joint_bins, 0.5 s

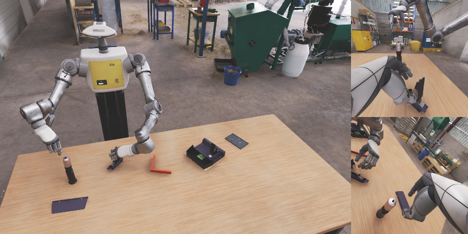R joints 40 34 0 105 52 -101 -5, 683 -316 1028, 1 0 -100, 83 56 1, 24, tips 14 22 134, 16 79 136, 7 47 80, -11 44 71. L joints 53 13 -23 58 93 -94 -33, 626 -9 876, -60 -27 -76, -19 96 -19, 48, tips 13 -19 134, 25 -82 136, 7 -85 136, -11 -85 131. Torso joints 731. Base. Camera 1690 -13 1892, -77 26 -58, 30 95 4

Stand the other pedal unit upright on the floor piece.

128 128 128 128 128 128 128 59 128 128 128 128 128 128 128 128 128 128 128 128 145 124 101 113 132 122 66 69 129 121 126 127 133 127 128 133 127 128 130 128 128 128 128 128
